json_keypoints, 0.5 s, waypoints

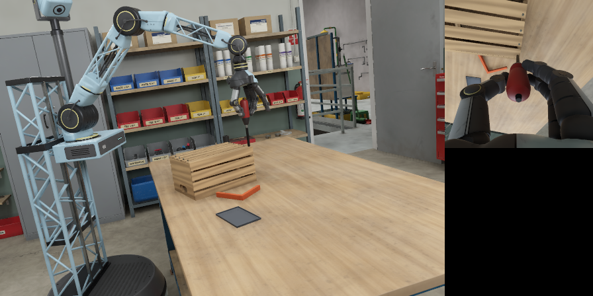R 835 -53 1077, 1 2 -100, 77 64 2, 26, tips 0 -28 175, 30 14 177, 0 22 178, -30 95 176. Base. Camera 860 -1593 1250, -10 97 -20, 99 7 -13
{"arm": {"points": [833.3, -54.9, 1197.0, 816.8, -67.5, 1076.6, 852.3, -38.2, 1077.5], "thumb": [0.0, -27.6, 175.5], "index": [30.3, 14.0, 177.4], "middle": [0.0, 21.7, 177.5], "ring": [-30.3, 94.6, 176.0]}, "base": [0.0, 0.0, 0.000]}

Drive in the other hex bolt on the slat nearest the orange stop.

{"arm": {"points": [833.1, -54.6, 1201.7, 822.4, -62.5, 1081.5, 846.5, -42.6, 1082.1], "thumb": [0.0, -5.5, 166.5], "index": [30.3, -3.7, 170.3], "middle": [0.0, 3.8, 170.8], "ring": [-30.3, 95.5, 176.2]}}
